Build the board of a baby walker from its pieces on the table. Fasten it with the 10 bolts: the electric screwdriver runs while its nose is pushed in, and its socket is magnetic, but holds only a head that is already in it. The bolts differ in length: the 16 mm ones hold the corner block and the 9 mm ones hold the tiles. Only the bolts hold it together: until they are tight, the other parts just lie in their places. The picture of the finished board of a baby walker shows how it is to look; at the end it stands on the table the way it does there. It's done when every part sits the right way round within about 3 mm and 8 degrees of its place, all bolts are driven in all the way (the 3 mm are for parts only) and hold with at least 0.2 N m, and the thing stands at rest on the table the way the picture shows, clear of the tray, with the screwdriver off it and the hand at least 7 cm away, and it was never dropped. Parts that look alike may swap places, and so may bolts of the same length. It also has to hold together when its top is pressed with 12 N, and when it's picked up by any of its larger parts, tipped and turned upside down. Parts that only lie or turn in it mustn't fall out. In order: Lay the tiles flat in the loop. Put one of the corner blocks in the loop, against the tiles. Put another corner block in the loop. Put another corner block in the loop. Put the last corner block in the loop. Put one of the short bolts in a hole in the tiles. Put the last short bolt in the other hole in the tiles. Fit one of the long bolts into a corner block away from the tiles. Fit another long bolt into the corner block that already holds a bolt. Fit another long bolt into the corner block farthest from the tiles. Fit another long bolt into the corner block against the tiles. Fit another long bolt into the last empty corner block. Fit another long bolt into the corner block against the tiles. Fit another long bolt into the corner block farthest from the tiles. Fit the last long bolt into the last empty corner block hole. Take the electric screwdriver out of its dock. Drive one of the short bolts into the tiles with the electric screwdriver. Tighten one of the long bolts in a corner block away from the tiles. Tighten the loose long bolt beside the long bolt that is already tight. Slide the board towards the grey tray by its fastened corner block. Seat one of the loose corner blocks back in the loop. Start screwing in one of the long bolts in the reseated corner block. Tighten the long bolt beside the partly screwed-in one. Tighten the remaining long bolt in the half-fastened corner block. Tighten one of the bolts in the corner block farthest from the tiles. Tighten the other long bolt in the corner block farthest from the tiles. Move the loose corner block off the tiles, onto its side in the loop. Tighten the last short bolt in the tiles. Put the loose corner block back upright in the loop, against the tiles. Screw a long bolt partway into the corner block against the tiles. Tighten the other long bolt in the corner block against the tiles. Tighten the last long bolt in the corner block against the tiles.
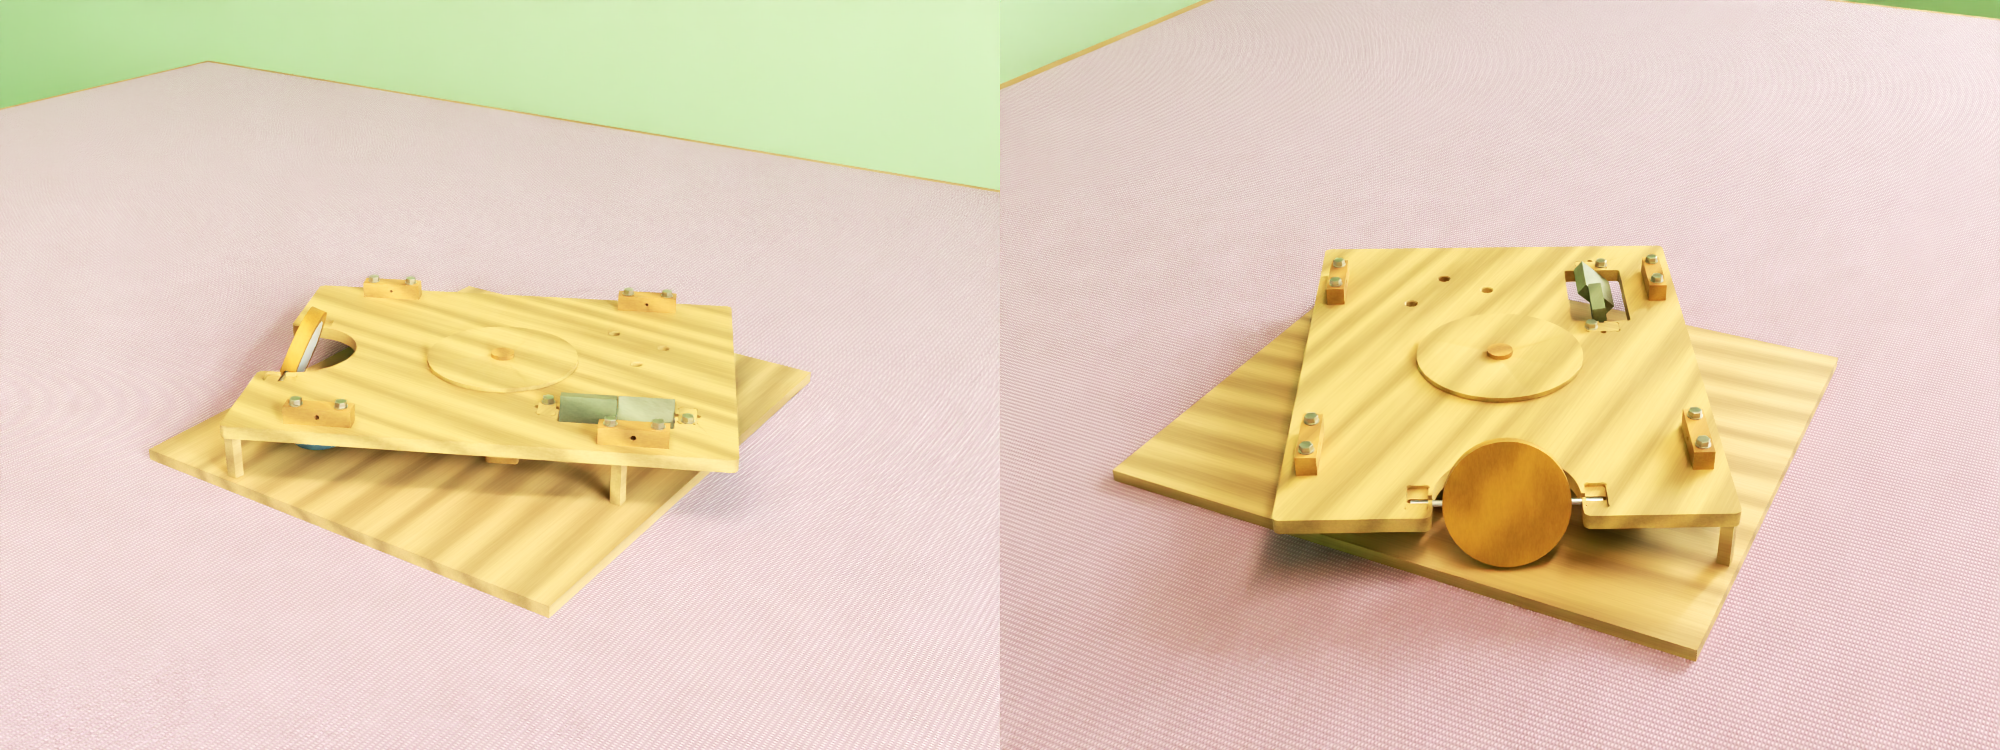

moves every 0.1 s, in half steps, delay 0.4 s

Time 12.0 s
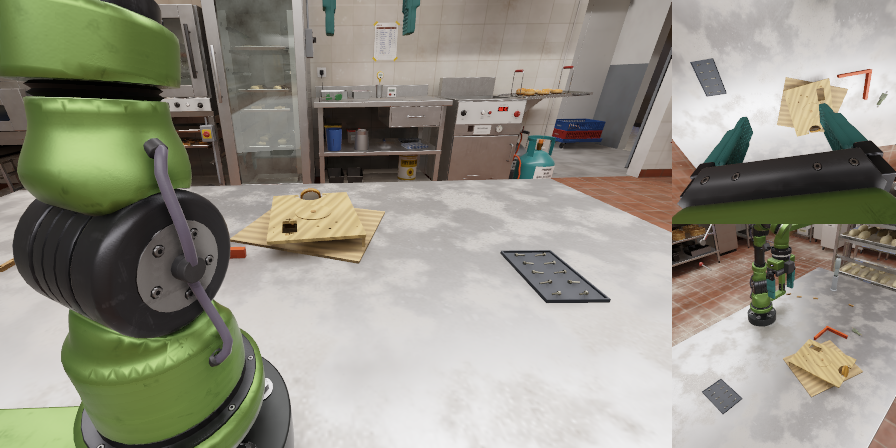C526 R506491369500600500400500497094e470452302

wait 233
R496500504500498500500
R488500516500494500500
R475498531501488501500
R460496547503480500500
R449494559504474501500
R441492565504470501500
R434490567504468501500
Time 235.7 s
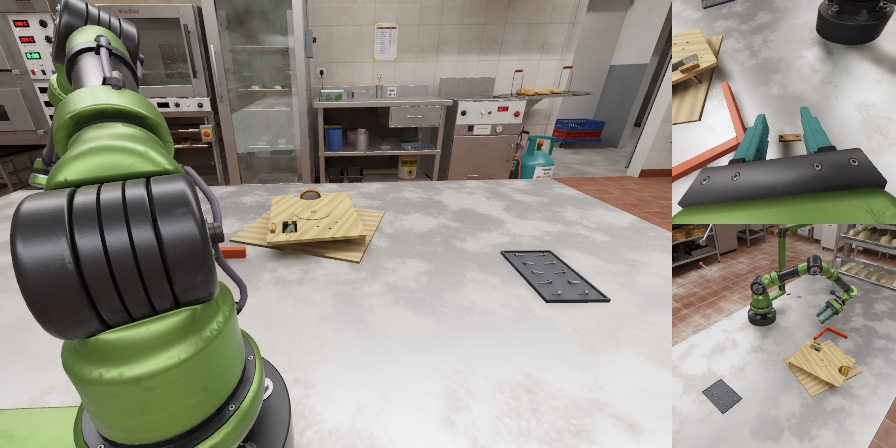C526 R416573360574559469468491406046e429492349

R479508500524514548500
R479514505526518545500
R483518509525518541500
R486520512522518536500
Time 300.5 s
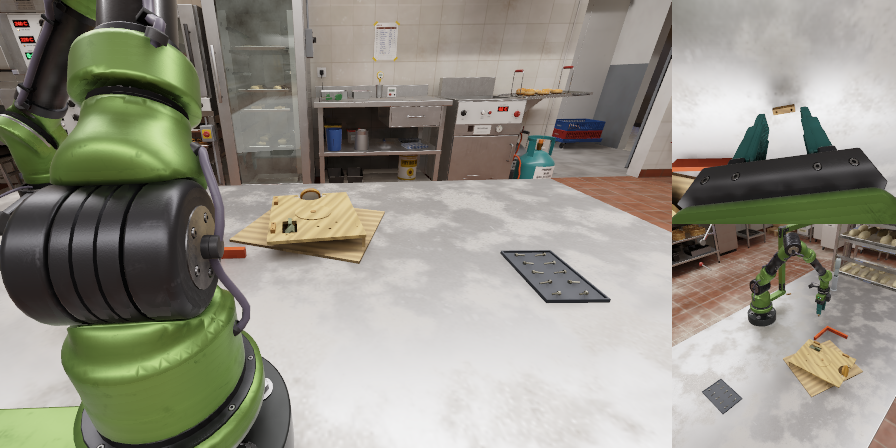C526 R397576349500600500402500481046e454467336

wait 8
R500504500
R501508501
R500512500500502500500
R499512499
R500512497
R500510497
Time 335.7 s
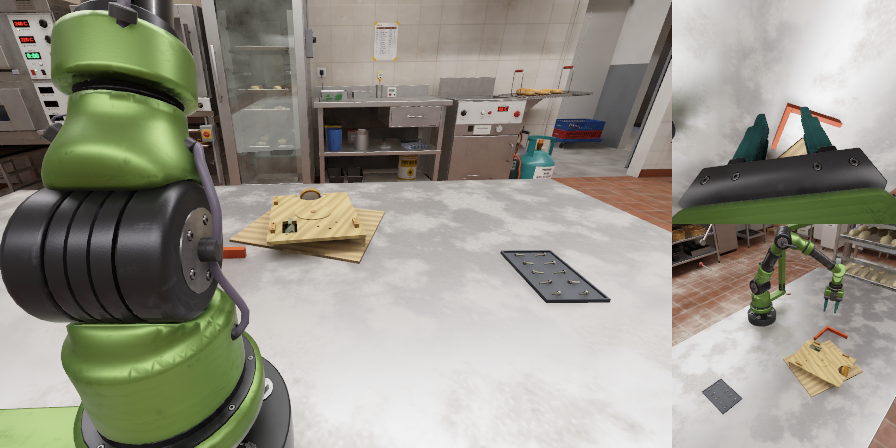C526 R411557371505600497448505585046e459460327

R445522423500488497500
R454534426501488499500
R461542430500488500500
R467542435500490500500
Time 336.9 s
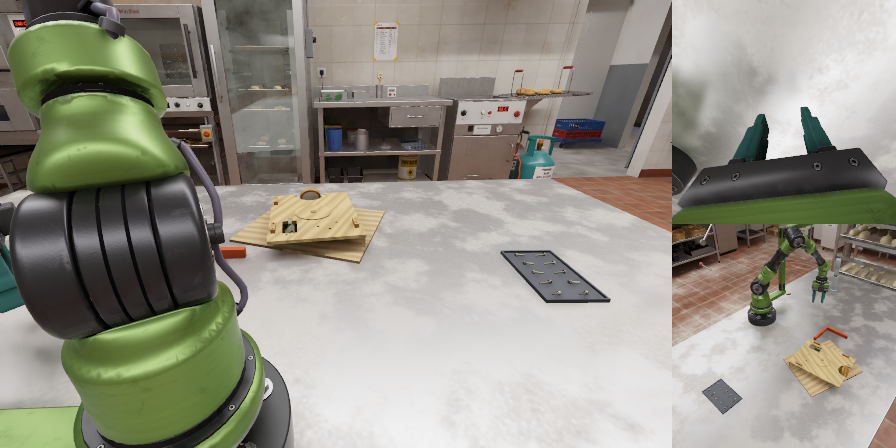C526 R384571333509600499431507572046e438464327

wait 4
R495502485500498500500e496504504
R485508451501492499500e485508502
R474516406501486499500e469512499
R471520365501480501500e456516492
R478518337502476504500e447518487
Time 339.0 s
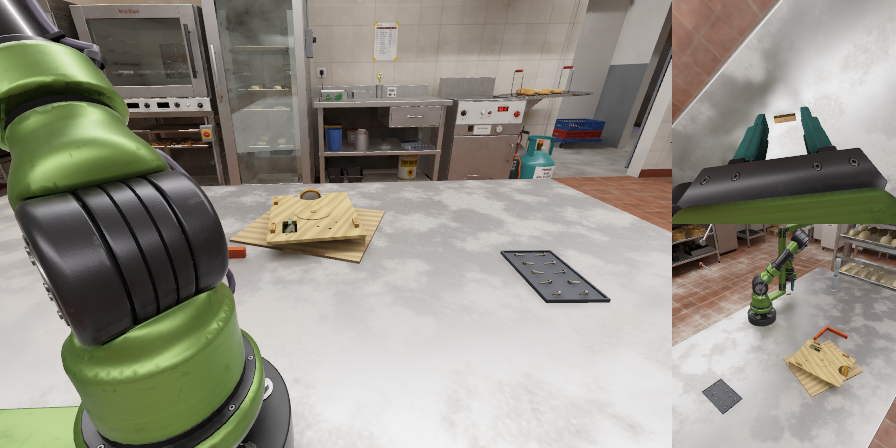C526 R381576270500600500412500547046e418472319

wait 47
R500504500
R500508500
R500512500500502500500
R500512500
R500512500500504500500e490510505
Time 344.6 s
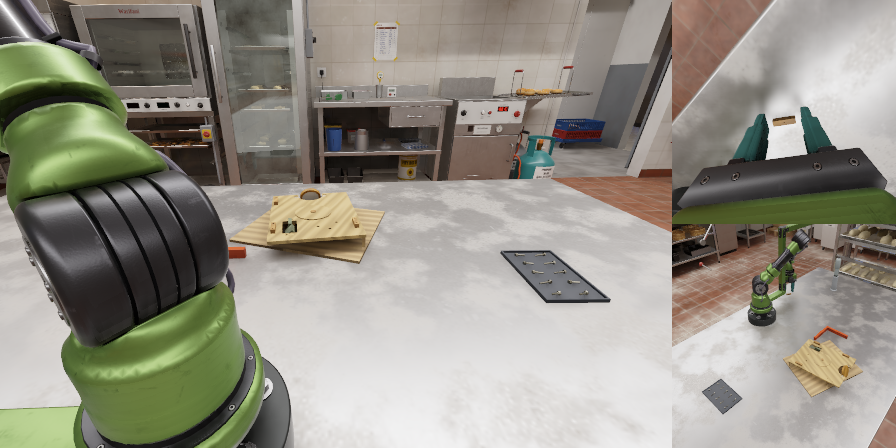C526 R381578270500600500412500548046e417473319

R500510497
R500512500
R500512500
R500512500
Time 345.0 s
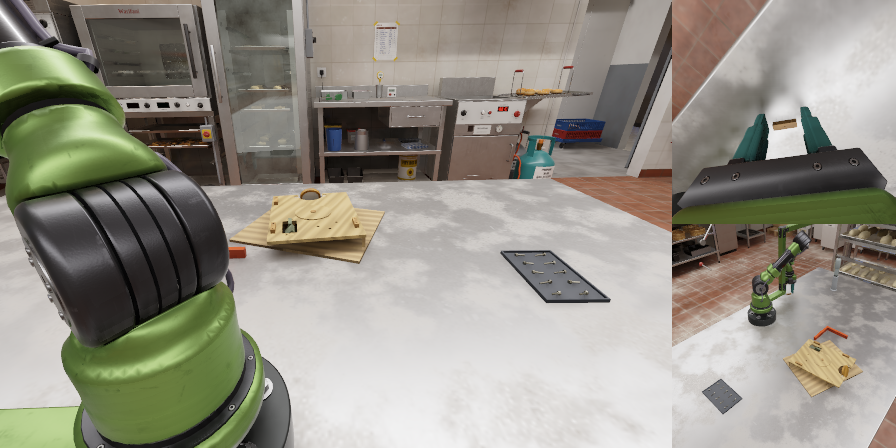C526 R381581270500600500413500549046e416474320

R500500500
hold
hold
hold
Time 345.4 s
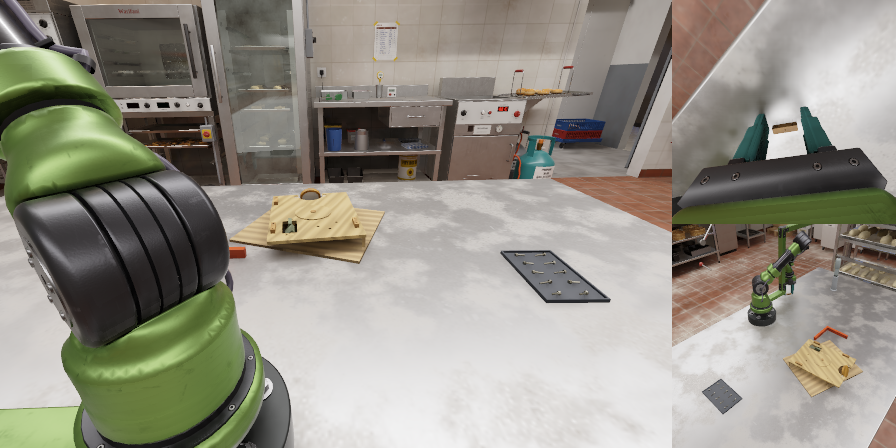C526 R381582270500600500413500549046e414475319

hold
hold
R500500500500500500497
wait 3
R500500500500500500497
hold
R500500500500500500497
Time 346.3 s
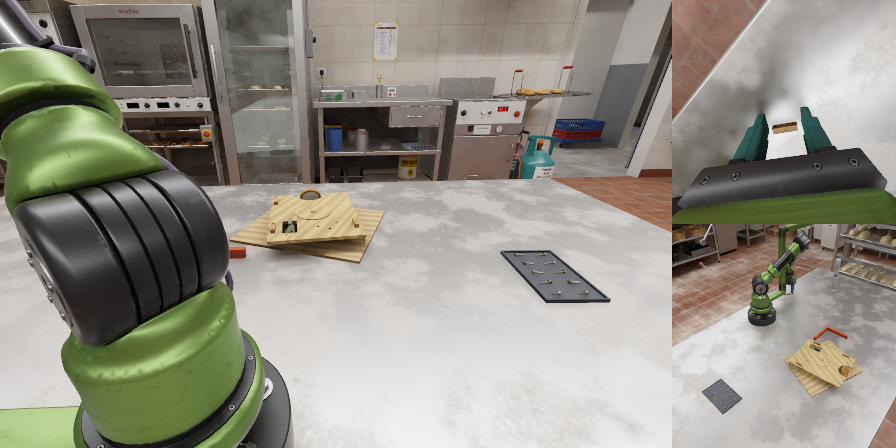C526 R381582270500600500413500549046e414475319

hold
R500500500500500500497
hold
R500500500500500500497
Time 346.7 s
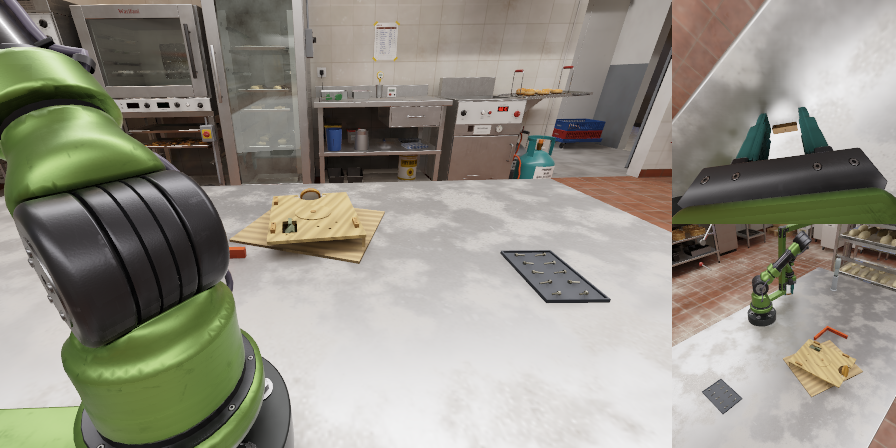C526 R381582270500600500413500549041e414475319

hold
R500500500500500500497
hold
hold
hold
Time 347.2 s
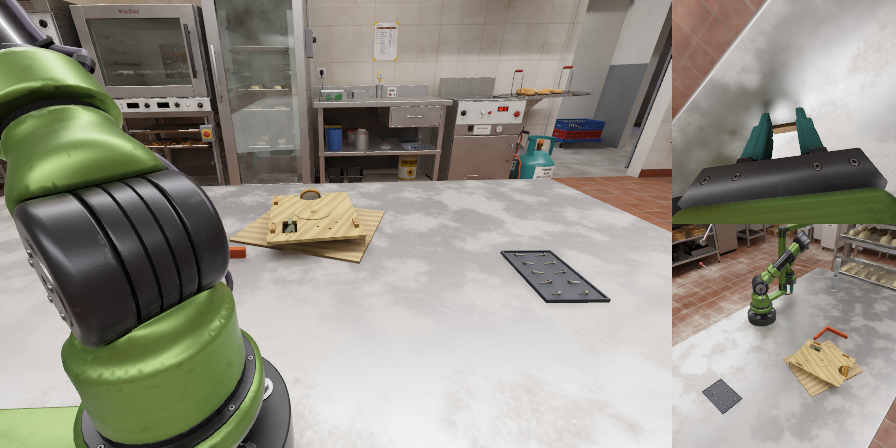C526 R381582270500600500413500549034e414475319

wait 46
R501496501
R502490504500498500500
R498480514503492497500
R494472530508484494500
R492466550512470490500
R489466568516458485500
R491470584517452481500e513496512
R496476591517448475500
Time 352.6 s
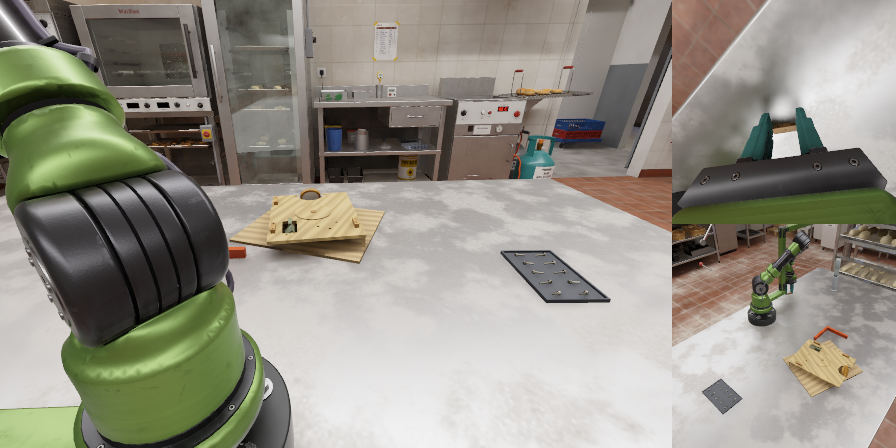C526 R381580271501600501412500547034e416474320

R500484592511446470500
R506490592510446466500
R511494591505448462500
R517494591499450459500
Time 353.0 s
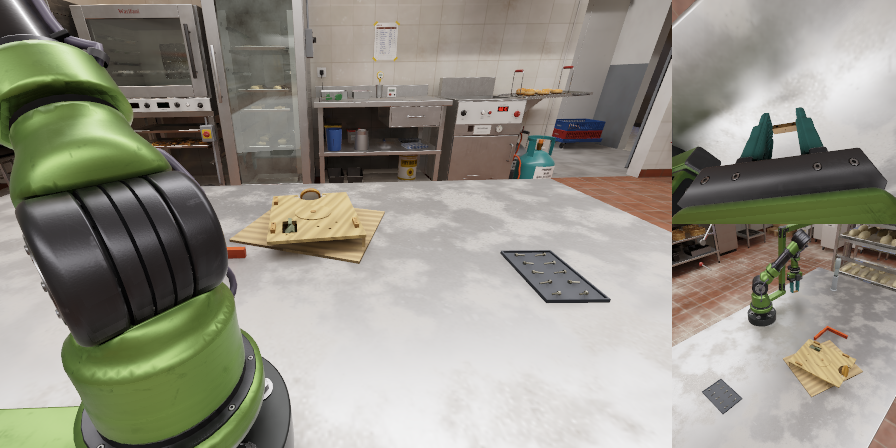C526 R379573285509599512402506521034e420472321

R521494590494452456500e495516520
R524496584489456455500
R528498579484458455500
R532498575478460456500
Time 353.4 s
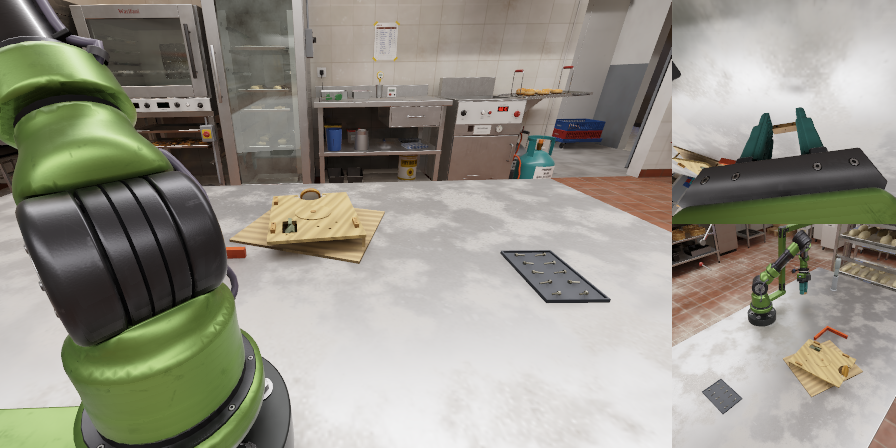C526 R380570304525593525406530484034e420473323

R538502575475464456500
R540506575471466457500
R543508572465470458500
R544506567463472458500
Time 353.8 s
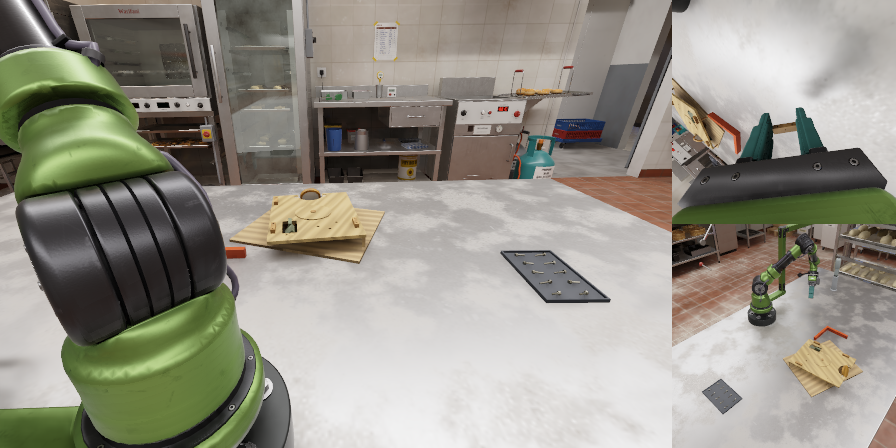C526 R385569322545584530430554453034e419476327

R548508563458474459500
R551510560454476461500
R554512557450480463500e497534530
R552512553447482466500
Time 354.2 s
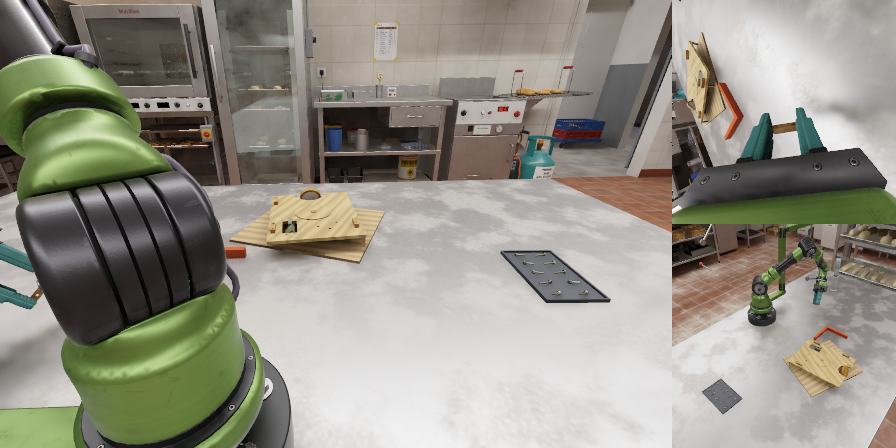C526 R393570338563573526462558428034e418480331

R552516547451486471500
R549516539454488477500
R537514528464492483500
R522510517475494488500
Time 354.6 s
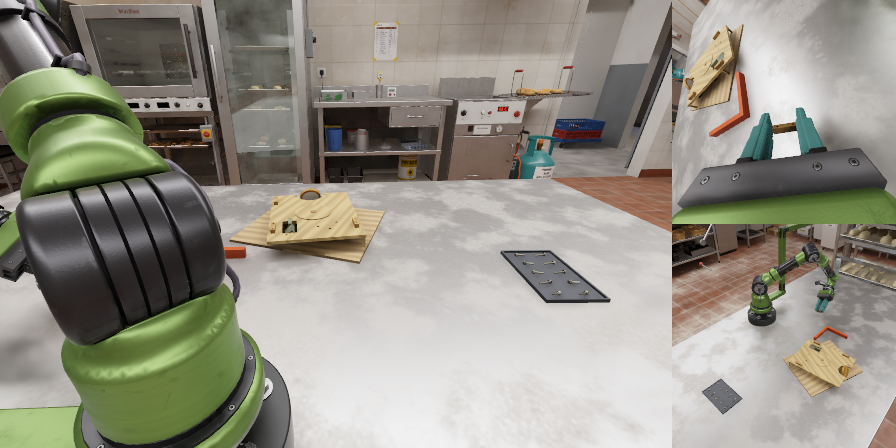C526 R404572351579559515490537407034e417486336

R510506509
R504502504497498497500
hold
hold
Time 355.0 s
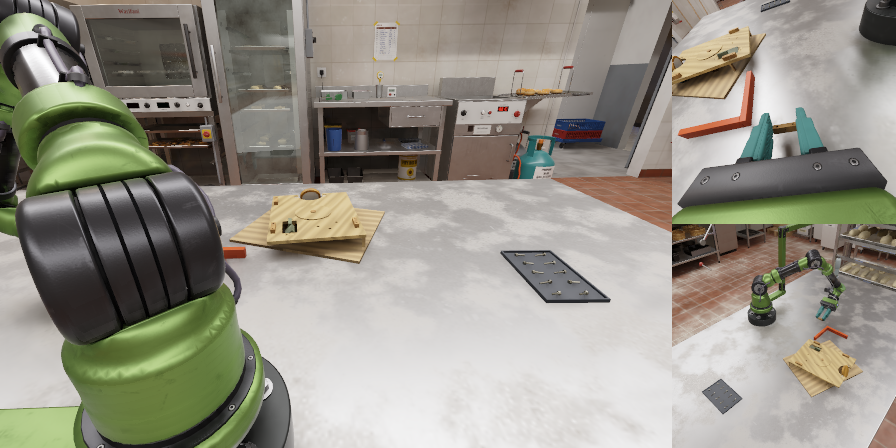C526 R414575360588548504502505400034e416493340

hold
hold
hold
hold
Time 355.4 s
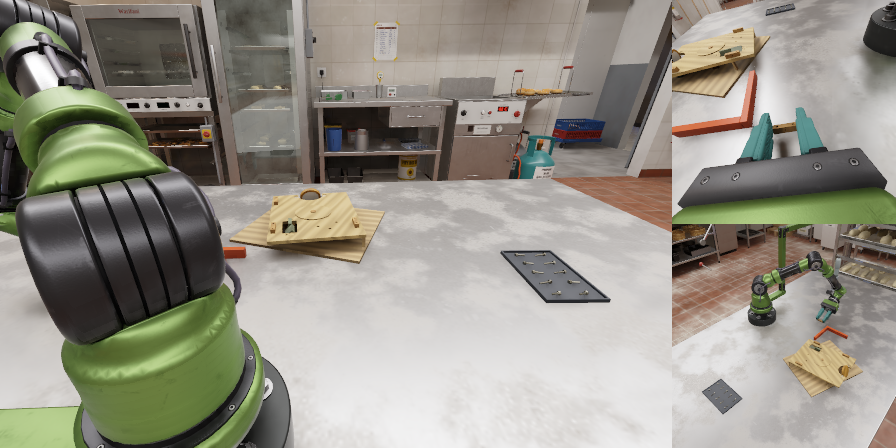C526 R415576361589545504504500400034e415494341

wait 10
R500504500
R500508500
R500510500
R499510501
R499512501
R500512503
R500510503
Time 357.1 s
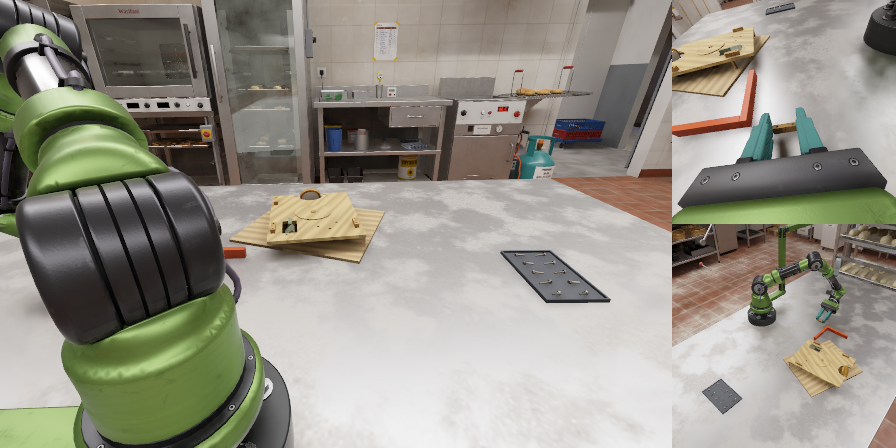C526 R415577361589545504504500400034e415495341

R501500501
hold
hold
hold
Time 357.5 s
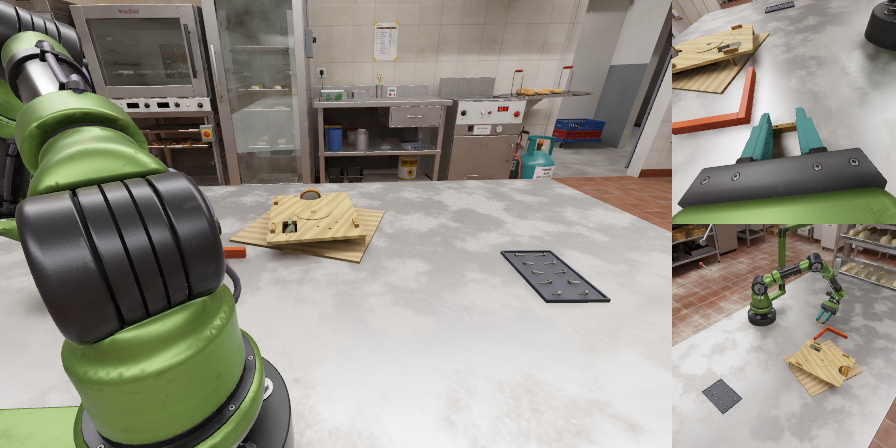C526 R415579361589545503504500400034e414497341

hold
hold
R500500500500500500514
R499500501500500500512
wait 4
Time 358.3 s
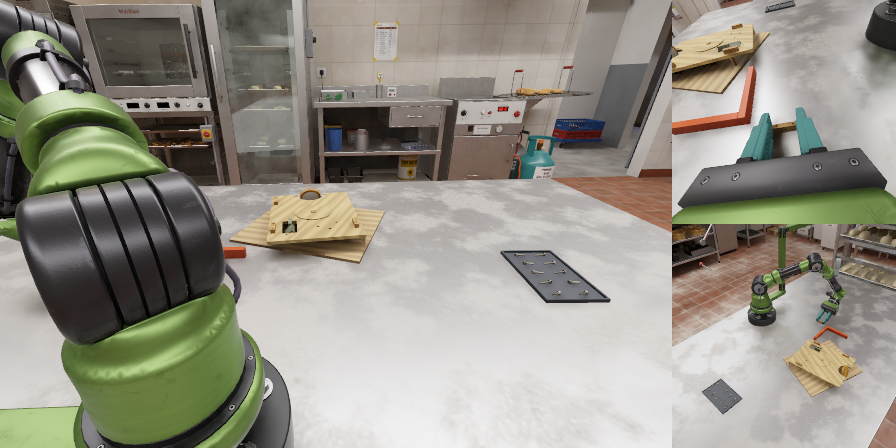C526 R415579361589545504504500400034e415496341

hold
hold
hold
hold
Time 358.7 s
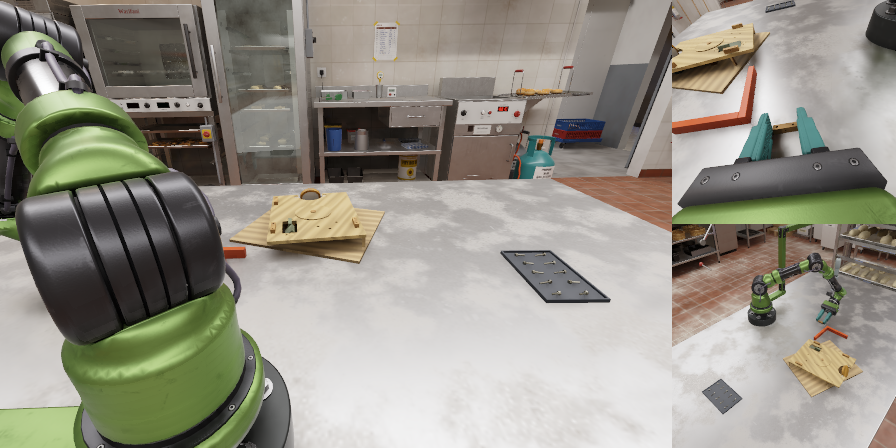C526 R415579361589545504504500400036e415496341

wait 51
R503496500499500501500
R506488500495500506500
R507480501491498513500
R511474502485496522500
R513472501482496532500
R513472498479498541500
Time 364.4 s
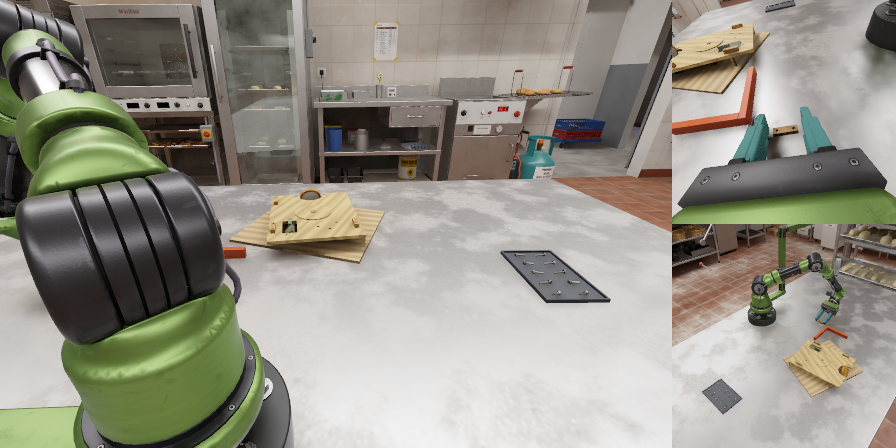C526 R415578361589546503504500400046e415496341

R507478495480500546500
R500486492485500549500
R491494489491502551500e590456496
R487500488495506553500
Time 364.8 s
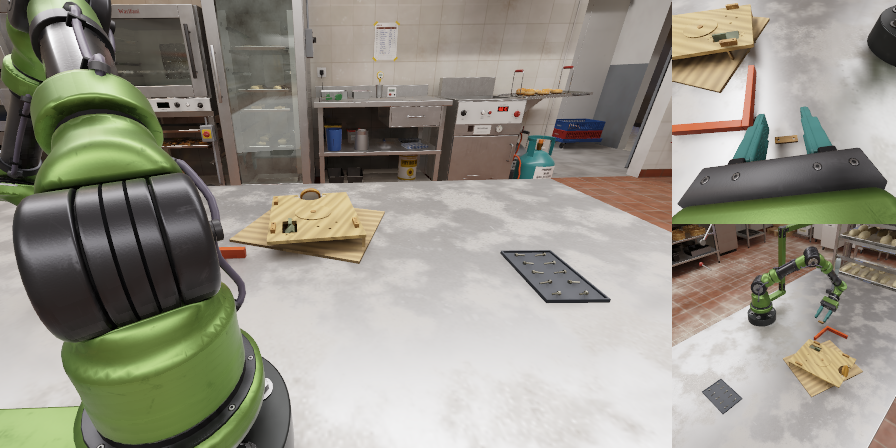C526 R418573362578562499508489401046e425486343

R484506494501510552500
R479510500508512553500
R478514504511512550500
R481520509513512545500
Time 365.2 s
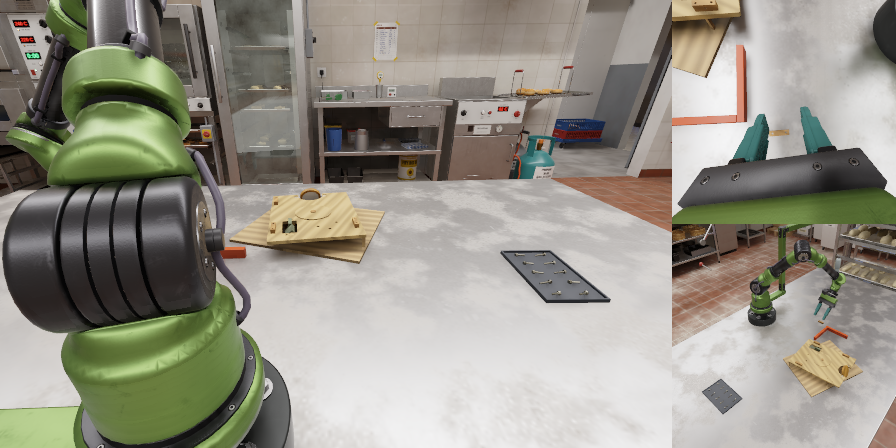C526 R417570360551586492513483402046e444475343

R485522511512510535500
R489518509510508522500
R492512506505506513500
R497506503503502506500
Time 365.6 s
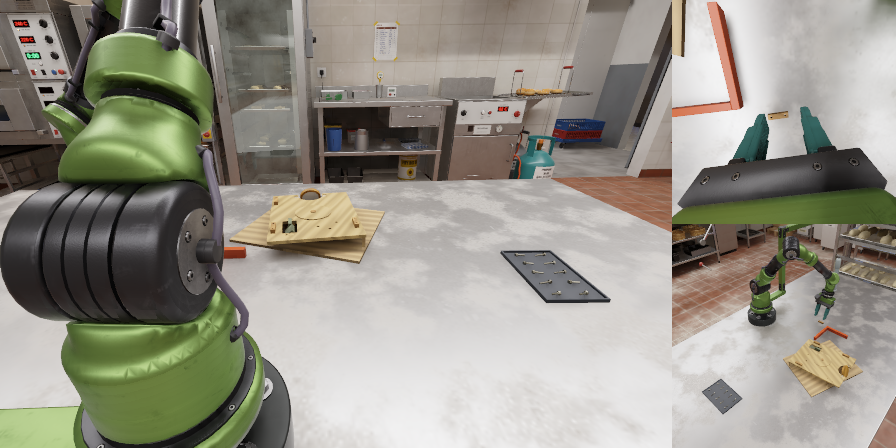C526 R413573359515599494509493401046e459468339

hold
hold
hold
hold
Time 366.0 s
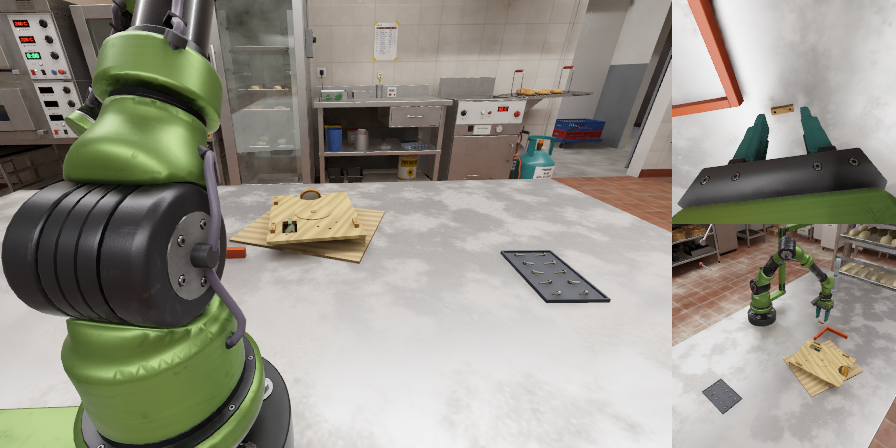C526 R411576361500600499504499400046e465468338

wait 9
R501504501
R503508500
R503510500
R501510501
R501512501
R500512500
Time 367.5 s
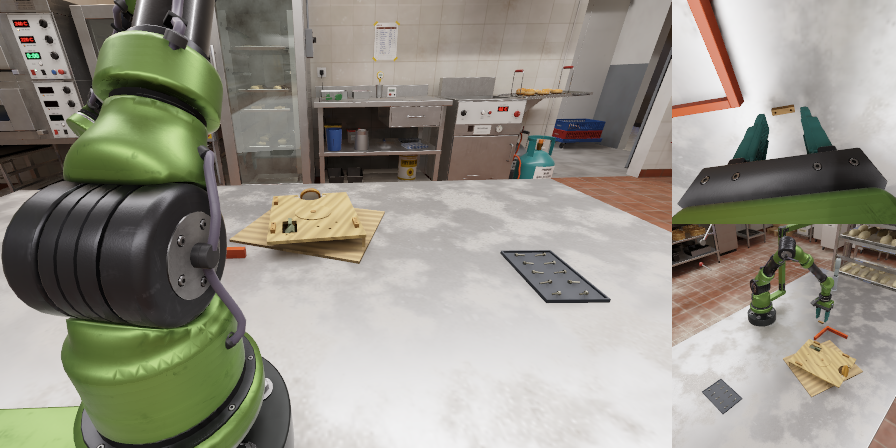C526 R411577361500600500504500400046e465468338

R500512500
R499512501
R500512500
R500510500
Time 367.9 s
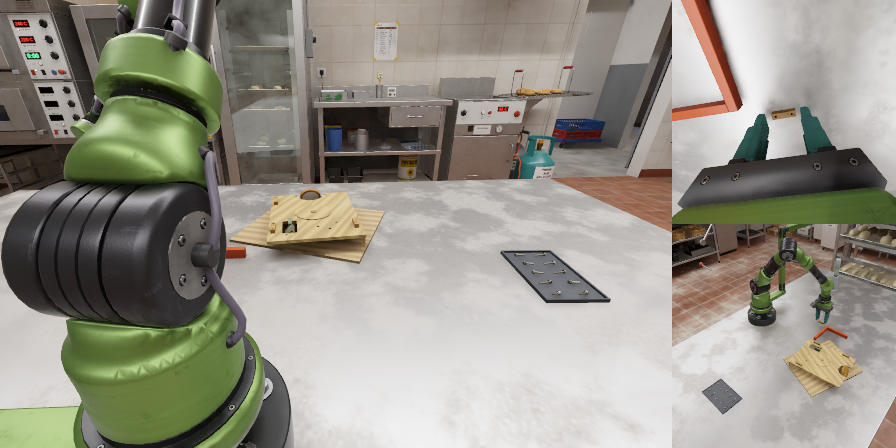C526 R412579361500600500504500400046e465469339

R501510499
R501510499
R501510499
R500500500
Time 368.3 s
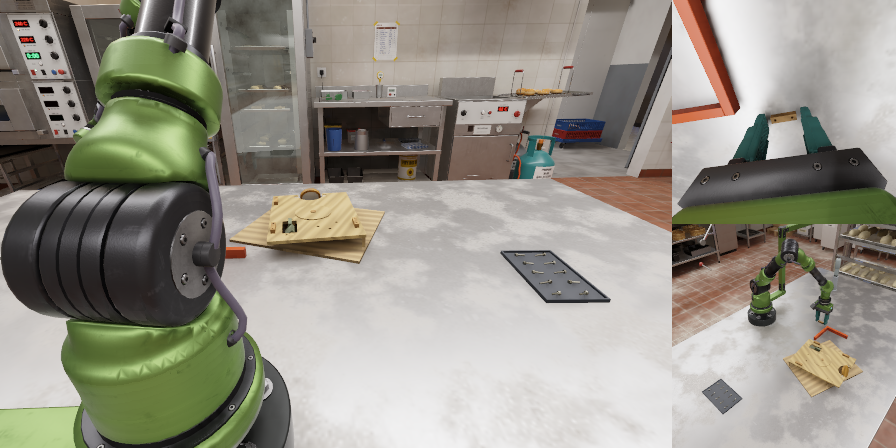C526 R411581361500600500504500400046e464470341

hold
hold
hold
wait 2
R501500499500500500497
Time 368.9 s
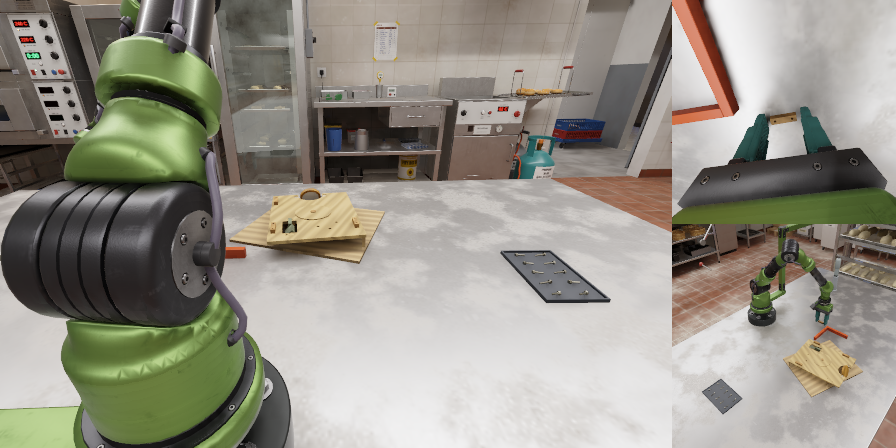C526 R411582361500600500504500400046e463470341

hold
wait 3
R500500500500502500497
hold
R500500500500500500497
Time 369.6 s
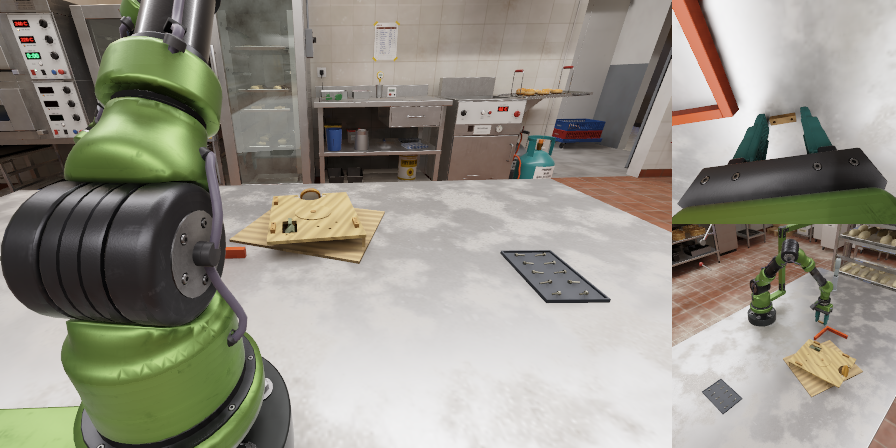C526 R412582361500600500504500400046e463470341

hold
R500500500500500500497
hold
R500500500500500500497
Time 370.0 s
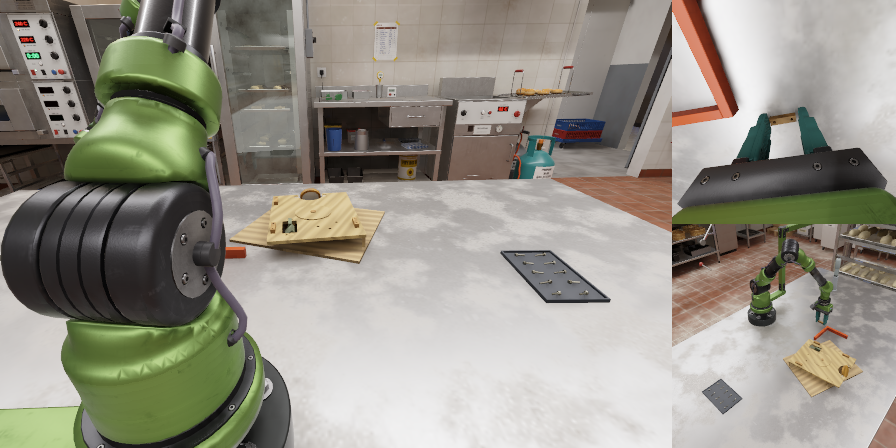C526 R412582361500600500504500400037e463470341

hold
R500500500500500500497
R500500500500500500497
hold
hold
R500500500500500500497
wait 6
R501494501
R501488501
R500476506
R499464513
R507452525
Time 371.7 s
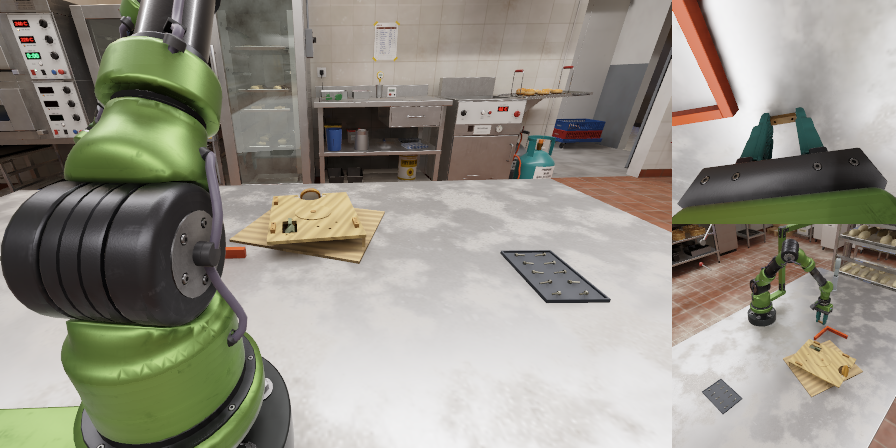C526 R412582361500600500504500400034e463470341

R516444536500498500500
R524442551
R529444567
R536454576499498499500
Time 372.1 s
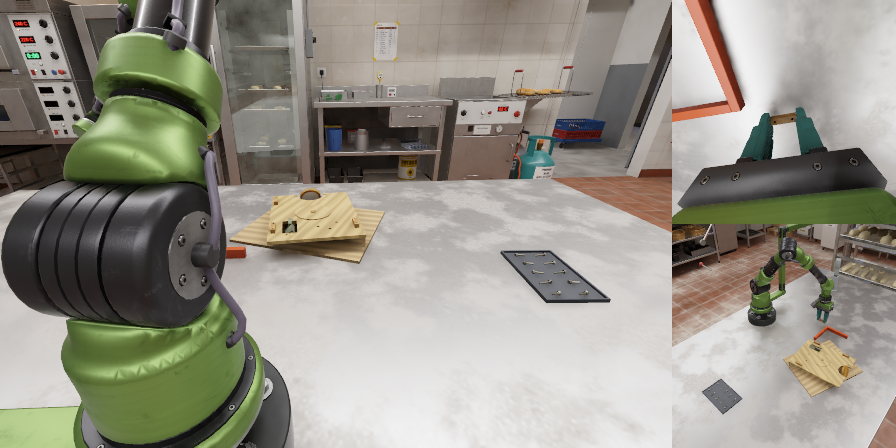C526 R412578362500600500504500400034e465468339

R542466579
R549476577500498500500
R555480577
R559486575500498500500e526522521
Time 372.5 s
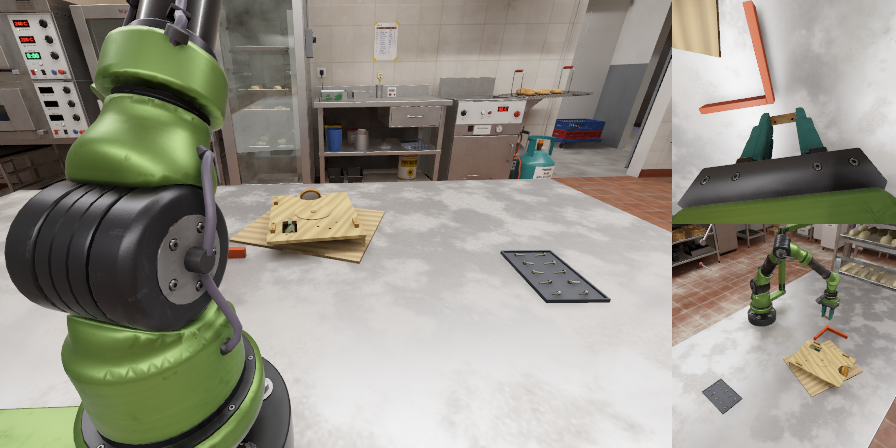C526 R416565373500600500505500400034e470466335

R561492572500496500500
R564494569
R570494569501498499500
R575498566
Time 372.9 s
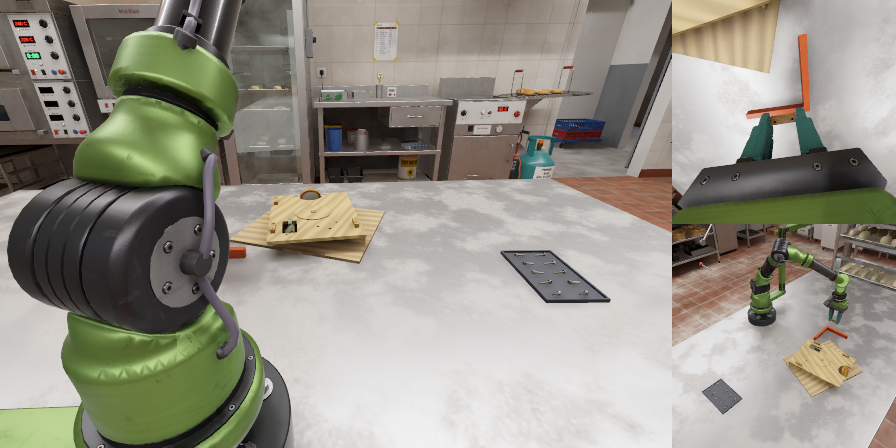C526 R426559390500600499506499400034e474468338

R577500562501498499500
R578502557
R582506553501498501500
R583510548
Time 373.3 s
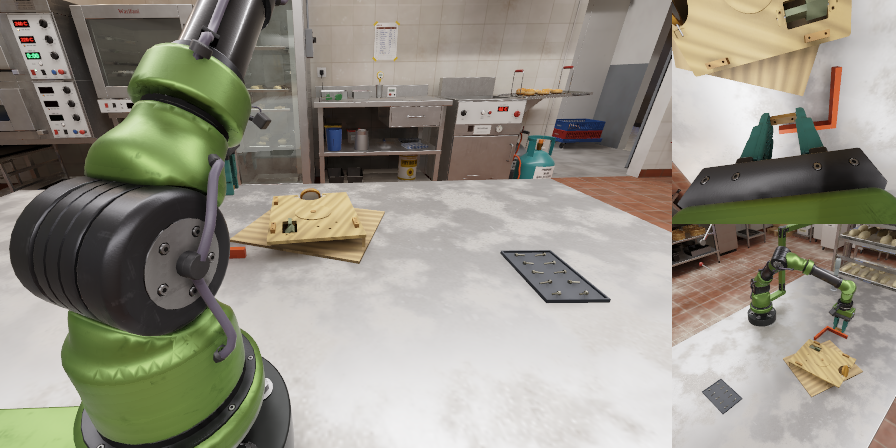C526 R440557405500600499509499400034e479474343

R584512544500498500500e526538519
R587514538
R589518535501498499500
R591524534
